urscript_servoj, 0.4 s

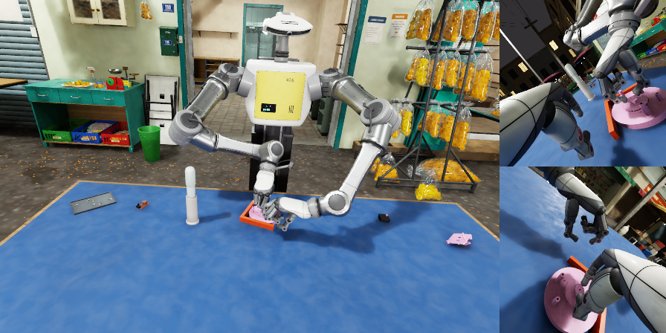R joints 65 33 -104 124 22 -99 132, 503 -53 28, 6 -2 -100, 96 -27 6, 7, tips 17 34 122, 18 67 124, 7 48 70, -11 46 62. L joints 81 30 -126 70 35 50 40, 623 -34 59, -10 -49 -86, 16 85 -50, 17, tips 16 -27 122, 17 -74 124, 7 -47 80, -11 -44 72. Torso joints 711. Base. Camera 1386 -119 628, -90 0 -43, -2 100 5
servoj([1.1413, 0.5837, -1.8102, 2.1719, 0.3769, -1.7254, 2.2976]) # right
rq_move(237) # right
set_thumb([0.017, 0.034, 0.122]) # right
set_index([0.018, 0.067, 0.124]) # right
set_middle([0.007, 0.048, 0.070]) # right
set_ring([-0.011, 0.046, 0.062]) # right
servoj([1.4125, 0.5299, -2.1960, 1.2255, 0.6036, 0.8683, 0.6925]) # left
rq_move(213) # left
set_thumb([0.016, -0.027, 0.122]) # left
set_index([0.017, -0.074, 0.124]) # left
set_middle([0.007, -0.047, 0.080]) # left
set_ring([-0.011, -0.044, 0.072]) # left
set_torso([0.711])
set_base([0.000, 0.000, 0.0000])

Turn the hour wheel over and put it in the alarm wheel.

servoj([1.1588, 0.5595, -1.8024, 2.1615, 0.4318, -1.7650, 2.2716]) # right
rq_move(255) # right
set_thumb([0.015, 0.039, 0.120]) # right
set_index([0.019, 0.061, 0.122]) # right
set_ring([-0.011, 0.045, 0.062]) # right
set_index([0.017, -0.075, 0.124]) # left
set_base([0.000, 0.000, 0.0003])
